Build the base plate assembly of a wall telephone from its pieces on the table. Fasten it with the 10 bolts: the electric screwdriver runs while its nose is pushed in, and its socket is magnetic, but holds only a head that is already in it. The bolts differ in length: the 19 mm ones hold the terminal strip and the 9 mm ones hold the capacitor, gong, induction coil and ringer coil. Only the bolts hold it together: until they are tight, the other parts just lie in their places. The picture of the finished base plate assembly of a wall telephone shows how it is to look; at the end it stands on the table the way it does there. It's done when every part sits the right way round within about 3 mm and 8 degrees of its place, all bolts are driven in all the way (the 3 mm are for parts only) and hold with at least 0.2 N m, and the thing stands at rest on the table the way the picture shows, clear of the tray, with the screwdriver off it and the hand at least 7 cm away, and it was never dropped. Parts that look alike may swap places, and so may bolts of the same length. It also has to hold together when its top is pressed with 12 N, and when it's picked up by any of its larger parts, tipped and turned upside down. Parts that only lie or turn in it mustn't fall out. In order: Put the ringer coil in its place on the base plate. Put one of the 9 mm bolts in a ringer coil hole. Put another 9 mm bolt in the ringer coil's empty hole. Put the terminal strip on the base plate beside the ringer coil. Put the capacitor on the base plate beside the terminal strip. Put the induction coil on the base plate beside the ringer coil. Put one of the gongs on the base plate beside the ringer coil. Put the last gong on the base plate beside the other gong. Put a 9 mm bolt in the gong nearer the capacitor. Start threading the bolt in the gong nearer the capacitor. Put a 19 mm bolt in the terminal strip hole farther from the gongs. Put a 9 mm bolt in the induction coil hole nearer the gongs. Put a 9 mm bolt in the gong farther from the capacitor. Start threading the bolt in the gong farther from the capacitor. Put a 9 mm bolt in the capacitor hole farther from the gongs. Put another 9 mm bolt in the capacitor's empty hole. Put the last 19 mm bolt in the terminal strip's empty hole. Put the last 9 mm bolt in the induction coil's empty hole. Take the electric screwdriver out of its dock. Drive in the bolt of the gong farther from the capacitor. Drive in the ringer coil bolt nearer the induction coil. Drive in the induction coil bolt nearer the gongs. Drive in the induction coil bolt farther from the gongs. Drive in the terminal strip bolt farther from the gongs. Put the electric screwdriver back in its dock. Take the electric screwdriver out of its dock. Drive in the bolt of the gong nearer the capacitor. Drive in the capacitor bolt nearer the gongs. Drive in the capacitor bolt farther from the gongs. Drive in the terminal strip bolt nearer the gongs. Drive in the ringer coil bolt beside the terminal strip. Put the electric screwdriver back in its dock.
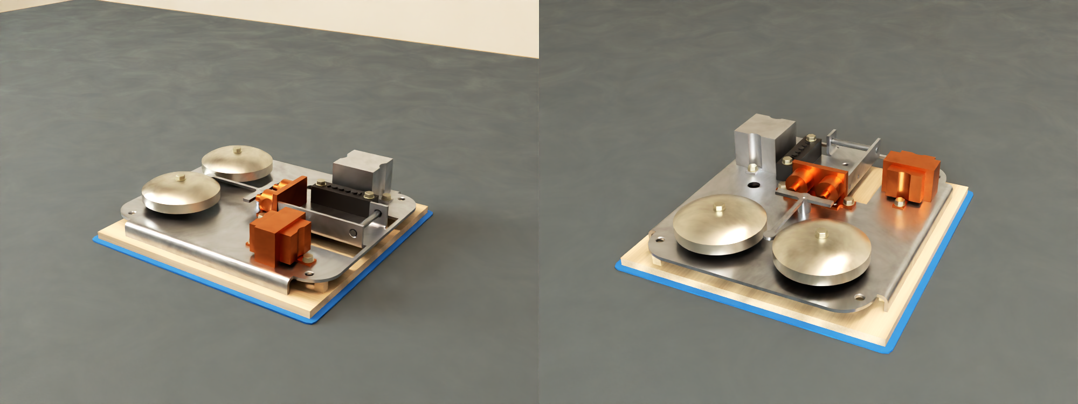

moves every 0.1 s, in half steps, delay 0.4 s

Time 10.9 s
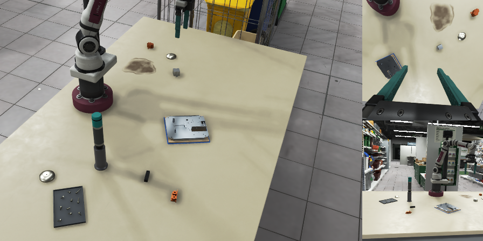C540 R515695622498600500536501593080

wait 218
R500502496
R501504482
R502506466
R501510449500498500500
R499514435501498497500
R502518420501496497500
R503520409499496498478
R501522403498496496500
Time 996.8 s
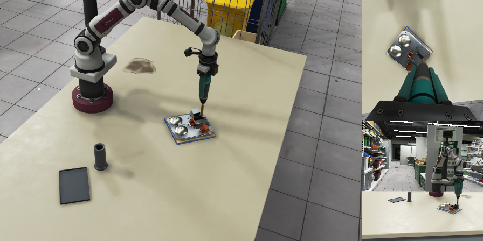C540 R539731567501600503553497585033

hold
hold
hold
hold
hold
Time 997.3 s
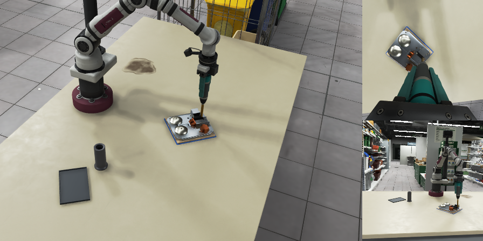C540 R539731567501600503553497585033

hold
hold
hold
hold
hold
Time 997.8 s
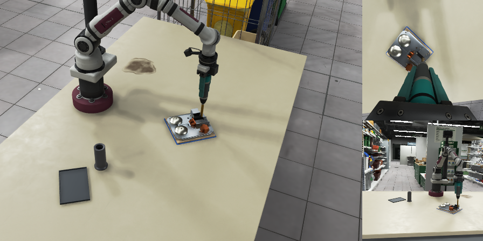C540 R539731567501600503553497585033

hold
hold
hold
hold
hold
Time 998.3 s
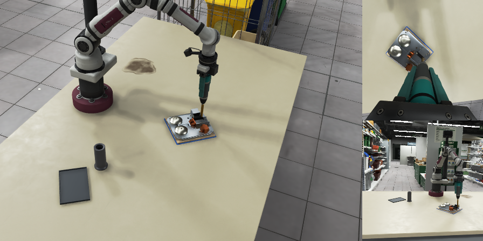C540 R539731567501600503553497584033

hold
hold
hold
hold
hold
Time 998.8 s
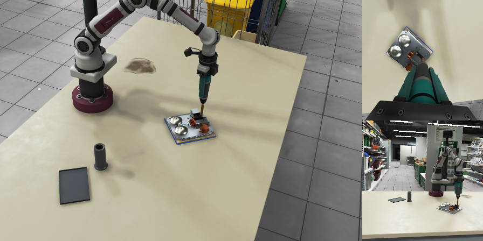C540 R539731567501600503553497584033

hold
hold
hold
hold
hold
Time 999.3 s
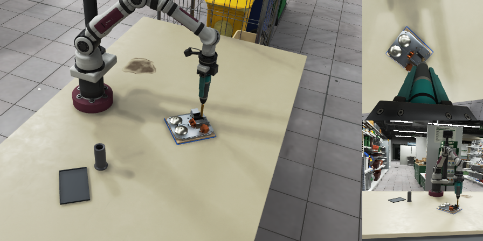C540 R539731567501600503553497585033

hold
hold
hold
hold
hold
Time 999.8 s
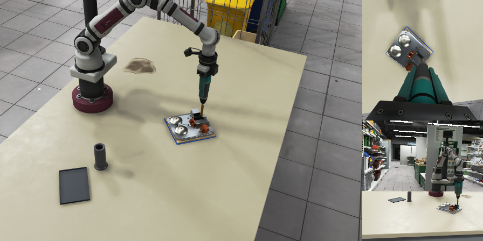C540 R539731567501600503553497585033

hold
hold
hold
hold
hold
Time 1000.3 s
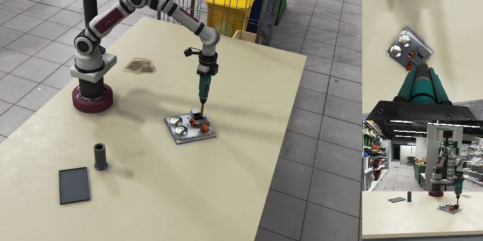C540 R539731567501600503553497585033

hold
hold
R500524504516498491500
R500522504515498494500
R500520504511500495500
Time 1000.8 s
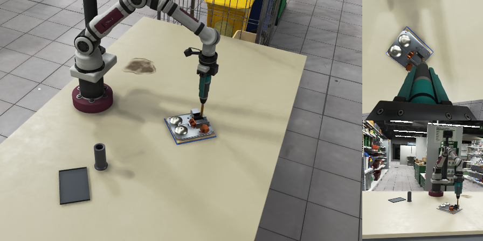C540 R539731567501600503553497585033

R501518506507500497500
R502516505504500500500
R502514505503500501500
R502514505501500502500
R501514508499500503500
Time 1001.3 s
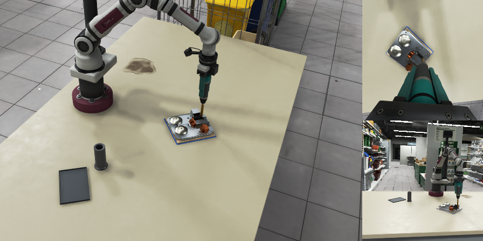C540 R539731567500600503553498585033

R501514506499500503500
hold
hold
hold
hold
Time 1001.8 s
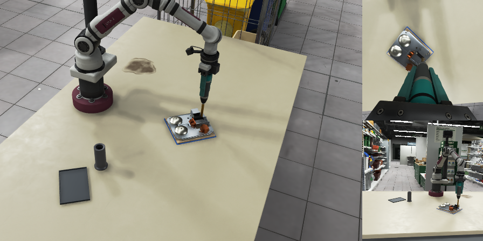C540 R540731568498600499553501585033

hold
hold
hold
hold
hold
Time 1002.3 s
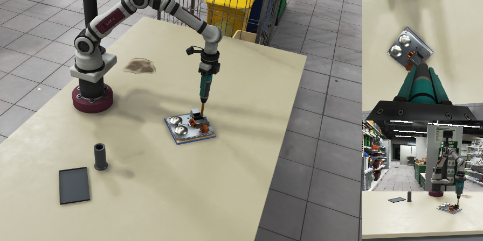C540 R540731568498600499553502585033

R499512503
R496510502
R496506502
R499504503
R499500503
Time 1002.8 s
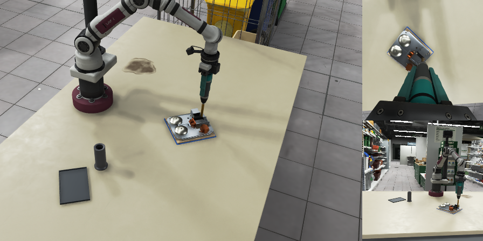C540 R540731568498600499553502585033

R499498503
R500498500
R500500500
R498500501
R498498501
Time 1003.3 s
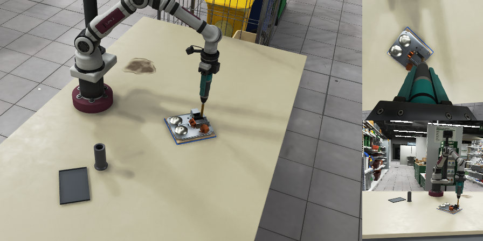C540 R540730568498600499553501585033

hold
hold
hold
hold
hold
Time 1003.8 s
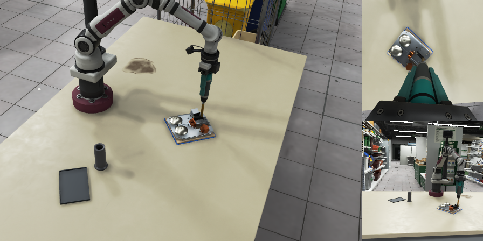C540 R540730568498600500553501585033

hold
hold
hold
hold
hold
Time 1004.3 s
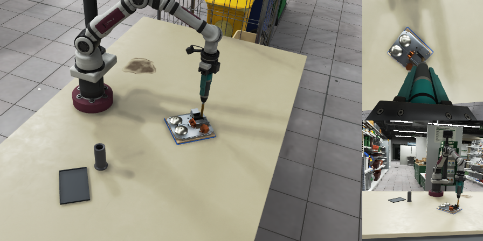C540 R540730568498600500553501585033

hold
hold
hold
hold
hold
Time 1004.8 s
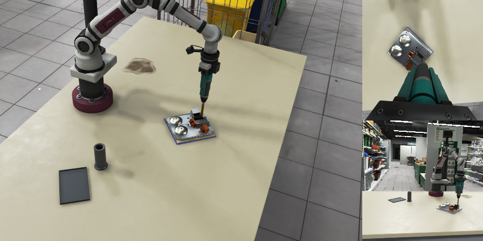C540 R540730568498600500553501585033

hold
hold
R500496500
R498494501
hold
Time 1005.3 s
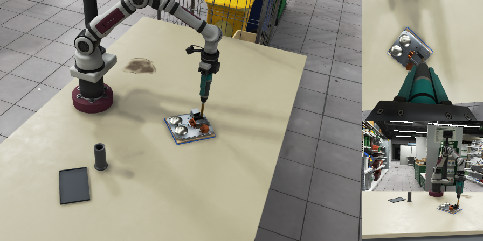C540 R540730568498600500553501585033

hold
R498492501
hold
R500490500
hold
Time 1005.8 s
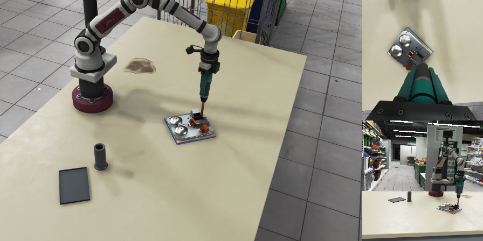C540 R540730568498600500553501585033

R500488500
hold
hold
hold
hold
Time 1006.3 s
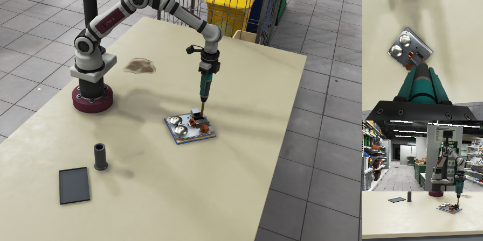C540 R540730568498600500553501585033

hold
hold
hold
hold
hold
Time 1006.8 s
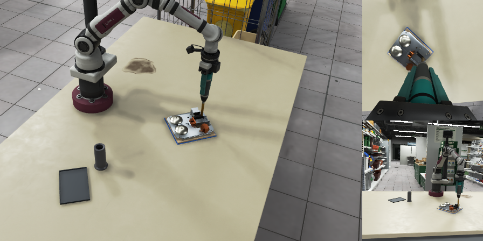C540 R540729568498600501553500585033

hold
hold
hold
hold
hold
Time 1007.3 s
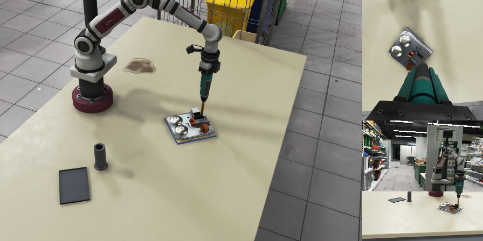C540 R540729568498600501553500585033

hold
hold
hold
hold
hold
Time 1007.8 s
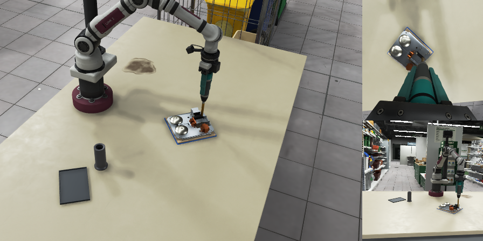C540 R540729568498600501553500585033

hold
hold
hold
hold
hold
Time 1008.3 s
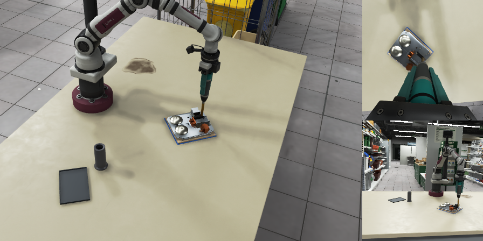C540 R540729568498600501553500585033

hold
hold
hold
hold
hold
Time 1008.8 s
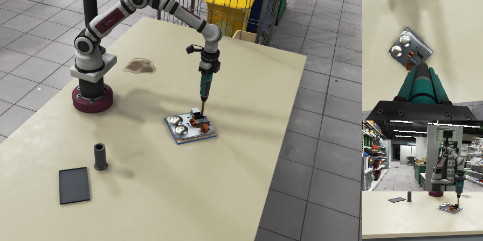C540 R540729568498600501553500585033

hold
hold
hold
hold
hold
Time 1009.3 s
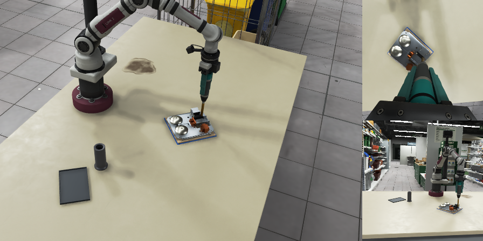C540 R540729568498600501553500585033

hold
hold
hold
hold
hold
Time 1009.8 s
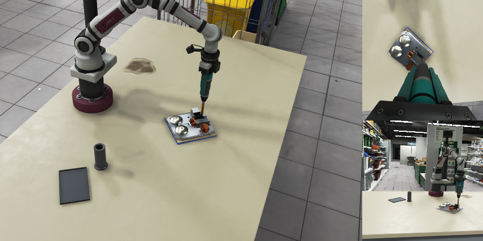C540 R540729568498600501553500585033

hold
hold
hold
hold
hold
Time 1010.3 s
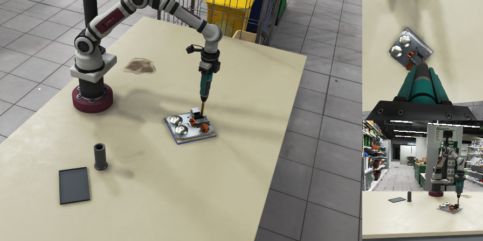C540 R540729568498600501553500585033

hold
hold
hold
hold
hold
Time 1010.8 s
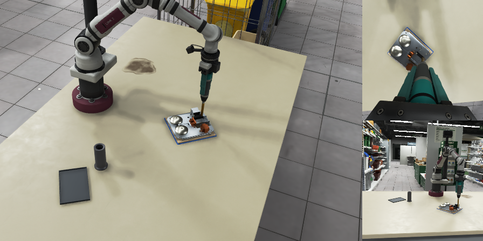C540 R540729568498600501553500585033

R497496499
R497498499
R498498501
R498498501
R499500498
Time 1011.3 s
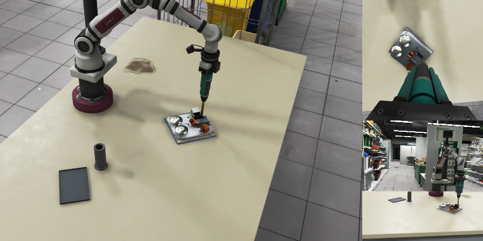C540 R540729568498600501553500585033

hold
R498498501
hold
hold
hold
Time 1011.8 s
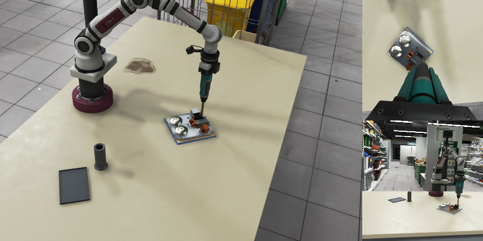C540 R540730568498600501553500585033

hold
hold
hold
hold
hold
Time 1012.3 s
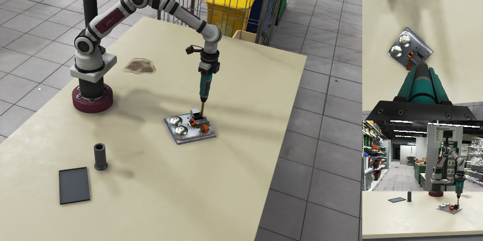C540 R540730568498600500553501585033

hold
hold
hold
hold
hold
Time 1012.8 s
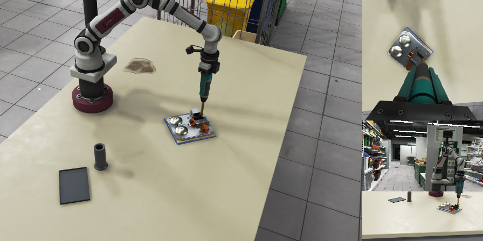C540 R540730568498600500553501585033

hold
hold
hold
hold
hold
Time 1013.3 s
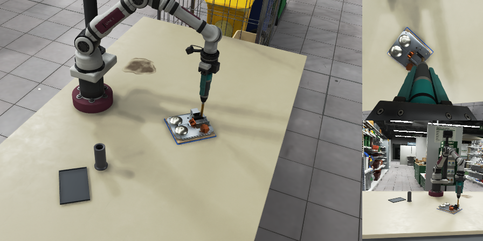C540 R540730568498600500553501585033

hold
hold
hold
hold
hold
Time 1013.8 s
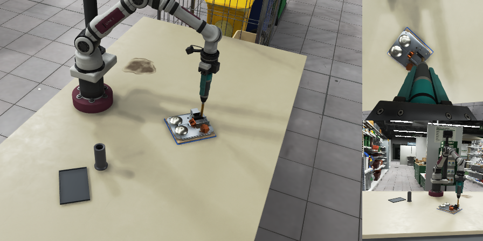C540 R540730568498600500553501585033

hold
hold
hold
hold
hold
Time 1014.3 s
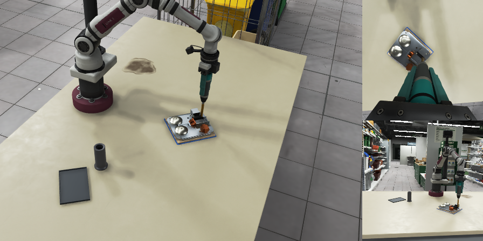C540 R540730568498600500553501585033

hold
hold
hold
R498498501501486502500
R498498501501464502500
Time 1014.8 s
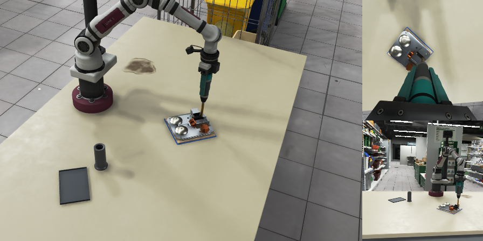C540 R540730568498600500553501585033

R498498501502438504500
R498498501502412504500
R498498501501398502500
R498498501501394502500
R498498501501392502500
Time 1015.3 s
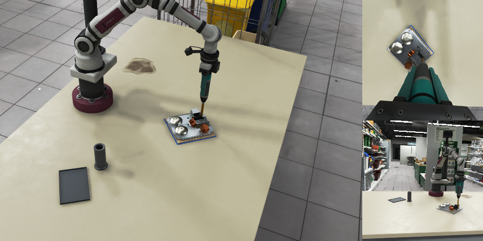C540 R540730568499600500542501591033

R497498499501392502500
R499498498501392502500
R499498498501392502500
R498498501501392502500
R498498501499390503500
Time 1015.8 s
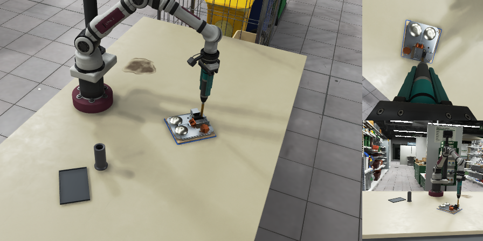C540 R540730568500600499442500582033

R498498501501390502500
R497498499501392502500
R497498499500418500500
R497498499501460502500
R498498501499490503500
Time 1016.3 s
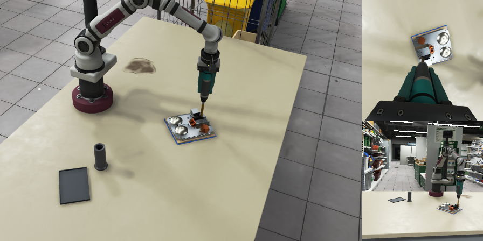C540 R540730568500600500400500491033

R498498501
hold
hold
hold
hold
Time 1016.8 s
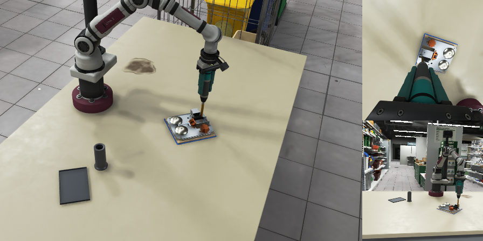C540 R540730568501600500416501446033

hold
hold
hold
hold
hold
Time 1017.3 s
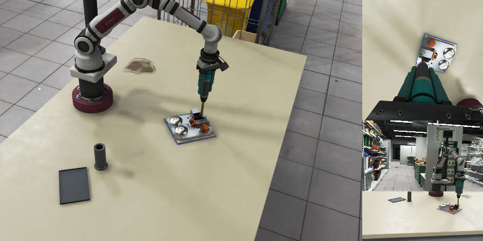C540 R540730568501600500416501446033

hold
hold
hold
hold
hold
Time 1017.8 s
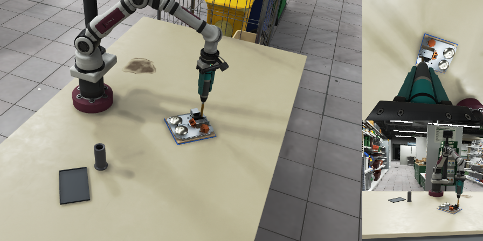C540 R540730568501600500416501446033

hold
hold
hold
hold
hold
